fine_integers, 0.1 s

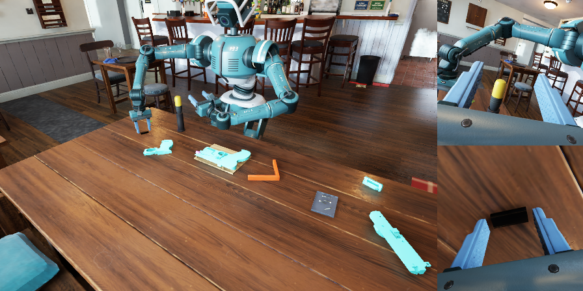R 490 -315 786, -1 0 -100, 91 -41 -1, 55. L 421 56 1038, -30 -92 27, -95 32 5, 65. Base. Camera 1280 825 1443, -69 -52 -51, -59 80 -3
48990,-31457,78559,-26318,-17095,72,5496,42084,5619,103804,8344,-10873,10261,6453,0,0,0

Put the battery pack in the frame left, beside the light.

48953,-31364,78059,-26318,-17102,68,5496,42085,5620,103804,8345,-10882,10265,6453,0,6,0
